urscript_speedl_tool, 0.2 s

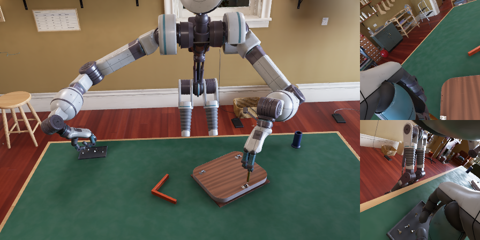R -536 1003 1315, 6 100 6, 90 -8 42, 3, tips 24 41 133, 27 75 136, 9 54 93. L 280 857 996, 0 100 1, 47 -1 88, 22, tips 25 -37 153, 34 -79 154, 8 -80 155. Base. Camera 1795, -1 53 85, 100 3 0

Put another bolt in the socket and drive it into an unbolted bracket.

speedl(in_tool([0.010, -0.011, 0.012, -0.08, -0.06, -0.01]), a=5) # right
rq_move(249) # right
set_thumb([0.000, 0.000, 0.000]) # right
set_index([0.000, 0.000, 0.000]) # right
set_middle([0.000, 0.000, 0.000]) # right
speedl(in_tool([-0.011, 0.001, 0.010, -0.01, -0.01, -0.05]), a=5) # left
rq_move(240) # left
set_thumb([0.000, 0.000, 0.000]) # left
set_index([0.000, 0.000, 0.000]) # left
set_middle([0.000, 0.000, 0.000]) # left
set_base([0.000, 0.000, 0.00])
